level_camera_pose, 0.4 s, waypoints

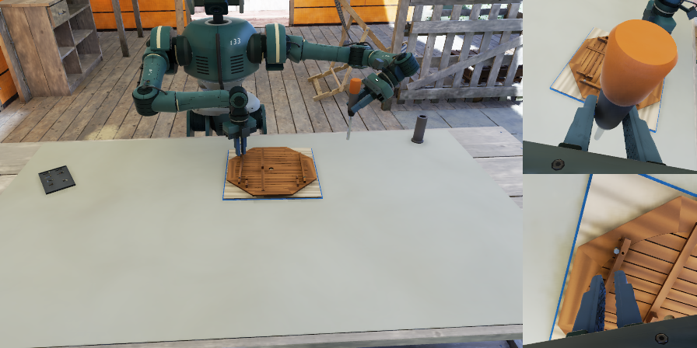R -85 734 1256, -1 100 0, 85 1 53, 12. L 292 547 1219, -79 60 -16, -21 -1 98, 29. Base. Camera 793, -1 55 83, 100 1 0
R479684564499600500585501553012 L573637555421560484479499598029 B500500500

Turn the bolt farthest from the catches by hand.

R478683553500600500547500588012 L573636555421560483479499598000
